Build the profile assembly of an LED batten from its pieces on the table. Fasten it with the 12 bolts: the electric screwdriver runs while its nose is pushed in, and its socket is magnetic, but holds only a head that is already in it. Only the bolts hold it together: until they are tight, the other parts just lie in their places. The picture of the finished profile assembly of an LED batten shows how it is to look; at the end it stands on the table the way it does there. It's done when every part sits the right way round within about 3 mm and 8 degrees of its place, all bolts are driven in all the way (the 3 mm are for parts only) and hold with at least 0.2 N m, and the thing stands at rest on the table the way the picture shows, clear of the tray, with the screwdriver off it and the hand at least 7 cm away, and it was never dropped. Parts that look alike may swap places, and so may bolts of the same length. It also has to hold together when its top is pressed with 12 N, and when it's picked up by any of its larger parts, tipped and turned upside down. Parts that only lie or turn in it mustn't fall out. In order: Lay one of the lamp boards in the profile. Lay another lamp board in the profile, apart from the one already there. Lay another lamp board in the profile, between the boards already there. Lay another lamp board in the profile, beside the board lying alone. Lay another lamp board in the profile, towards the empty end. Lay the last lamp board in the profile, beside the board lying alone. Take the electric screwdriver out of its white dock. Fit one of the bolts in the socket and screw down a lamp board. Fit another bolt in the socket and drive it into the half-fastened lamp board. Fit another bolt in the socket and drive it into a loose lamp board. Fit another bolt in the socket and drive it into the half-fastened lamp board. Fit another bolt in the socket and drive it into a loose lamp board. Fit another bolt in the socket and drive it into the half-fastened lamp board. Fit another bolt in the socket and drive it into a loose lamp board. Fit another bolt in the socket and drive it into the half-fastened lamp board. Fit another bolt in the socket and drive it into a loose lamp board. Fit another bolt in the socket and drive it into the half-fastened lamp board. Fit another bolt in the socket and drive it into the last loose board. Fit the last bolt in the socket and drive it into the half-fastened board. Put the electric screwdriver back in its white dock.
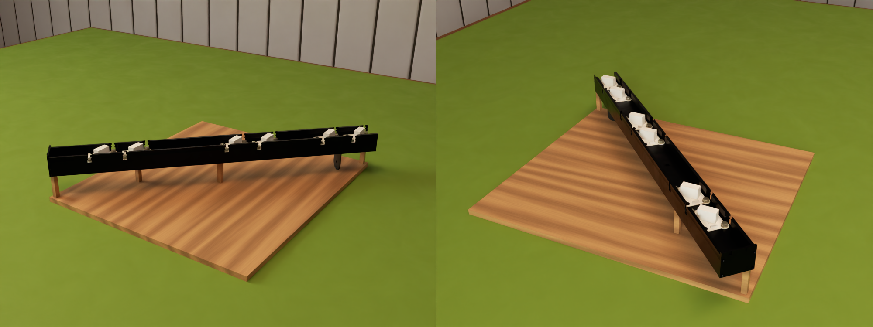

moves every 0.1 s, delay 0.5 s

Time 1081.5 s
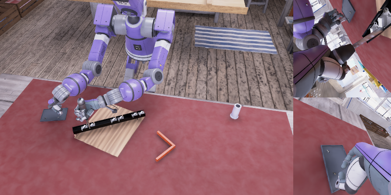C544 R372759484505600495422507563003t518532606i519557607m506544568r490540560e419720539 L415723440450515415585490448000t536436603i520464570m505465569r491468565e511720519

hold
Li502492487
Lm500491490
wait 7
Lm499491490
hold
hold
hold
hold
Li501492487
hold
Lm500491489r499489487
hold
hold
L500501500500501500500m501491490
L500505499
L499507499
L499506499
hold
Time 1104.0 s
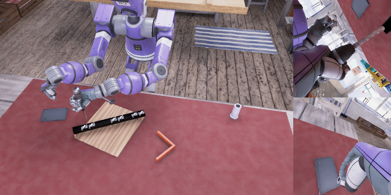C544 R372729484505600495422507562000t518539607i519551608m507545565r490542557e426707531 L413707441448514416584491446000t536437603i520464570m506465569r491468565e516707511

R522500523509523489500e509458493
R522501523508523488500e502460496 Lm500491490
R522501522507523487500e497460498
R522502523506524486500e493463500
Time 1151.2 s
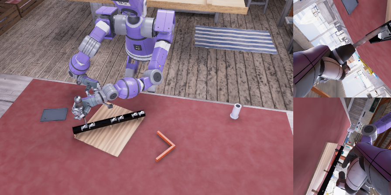C544 R423749507518527405598501519004t518533607i518561608m506544574r490541566e426673526 L413723443465513407593493464000t536437603i520464570m506465569r491468564e511723521

Lr498488490
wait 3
R497499501501497501500e496496501 Li501492486
R492497503504494501500e489491503
R484494506507488502500e483485505
R477491509509481505500e479481507 Le500503499
R473490510511477507500e478478509
R471489509512476508500e478478511 L500500500m500492489r499488491
R471489504512476509500e482481510 Le499497501
R471492501511475510500
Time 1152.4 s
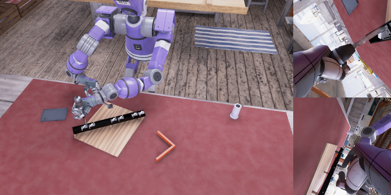C544 R421748508524531408597501525004t518533607i518561608m506544574r490541566e424671527 L413723443465513407593493464000t536437603i520464570m506465569r491468564e511722522

R473494498509476511500
R476496495508476512500 Lr499488490
R478496491507476513500e505510496
R478497489506476514500 Le500500500
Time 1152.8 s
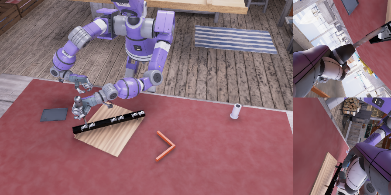C544 R410744513549548427582504557004t518533607i518561608m506544574r490541566e414662530 L413723443465513407593493464000t536437603i520464570m505465569r491468564e511724521

R479498486504475514500
R480500484503476514500
R480500480501476515500
R482503478500476515500
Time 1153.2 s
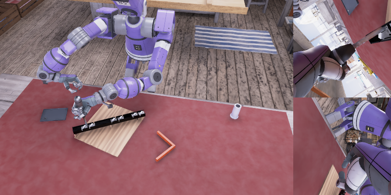C544 R399742513561566456555506584004t518533607i518561608m506544574r490541566e413663531 L413723443465513407593493464000t536437603i520464570m505465569r491468564e511723521

R484504477498477514500
R483504475497476515500
R483504474495476514500
R483505473494476513500
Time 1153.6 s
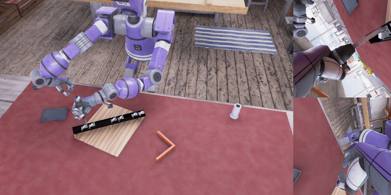C544 R389742507556581483518508598004t518533607i518561608m506544574r490541566e414670529 L413723443465513407593493464000t536437603i520464570m505465569r491468564e511723521

R482506473493476513500
R482506475491477513500t500499500i500501500e512497496
R482507477489476512500t499493500i499507500e522486494
R483510480489476511500t499489501i498512500e524482494 Lm500492488
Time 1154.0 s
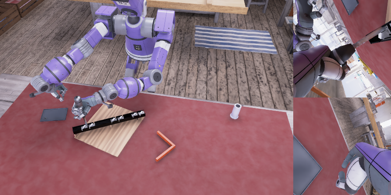C544 R380744498540592499480510597004t518533607i518561608m506544574r490541566e414678528 L413723443465513407593493464000t536437603i520464570m505465569r491468564e511723521

R483516484488476510500t498486502i498516500e522482495
R485521489488478508500t497485507i498516508e518484497
R487518493490482506500t498484513i499517516 Li502492486
R493513498494489504500t499485515i499512515e506492500
